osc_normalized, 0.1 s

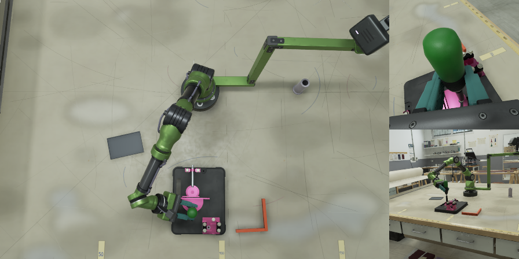R 508 -37 179, 22 82 -53, 97 -26 1, 36. Camera 417 -34 1364, -18 1 -98, 0 100 1

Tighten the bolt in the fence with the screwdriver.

[0.002, -0.002, -0.035, 0.000, 0.000, 0.000, 0.57]
